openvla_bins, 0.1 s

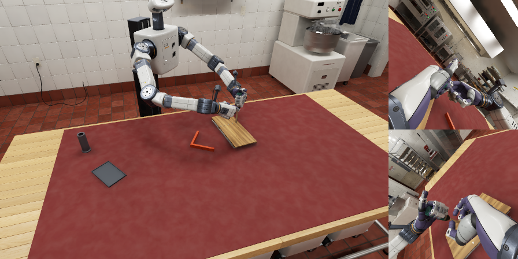R 201 -132 1277, 27 -29 92, 89 45 -12, 6, tips 18 32 106, 18 62 108, 6 43 74, -10 40 66, -21 39 59. L 215 -162 1277, -60 45 -66, -80 -29 53, 0, tips 66 -95 79, 22 -43 76, 5 -41 75, -11 -38 74, -29 -45 75. Base. Camera 833, 0 -81 -59

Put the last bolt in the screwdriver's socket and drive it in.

128 128 128 128 128 128 14 128 128 128 128 128 128 128 128 128 128 128 128 128 128 128 128 128 128 128 128 128 0 128 128 128 128 128 128 128 128 128 128 128 128 128 128 128 128 128 128
